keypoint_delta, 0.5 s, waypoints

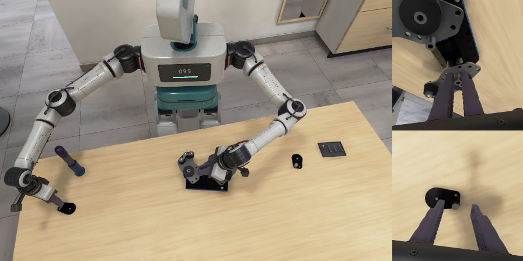R -598 1057 332, 0 100 -1, -95 0 31, 50. L 12 1005 448, -50 85 16, -28 2 -96, 14. Base. Camera 1114, -1 84 54, 100 1 0

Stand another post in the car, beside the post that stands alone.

R500500500 L500512497503499513496501487 B500500500
